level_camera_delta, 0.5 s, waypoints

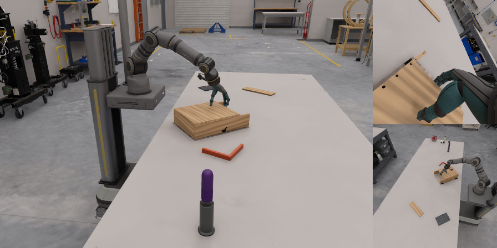R 159 509 1430, -15 97 -18, 91 21 36, 68, tips 13 0 105, 18 80 105, 4 81 106. Base. Camera 607, 0 40 92, 100 1 0

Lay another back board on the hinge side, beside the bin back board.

R502501500500500500496t500500500i500497500m499496499 B500500500
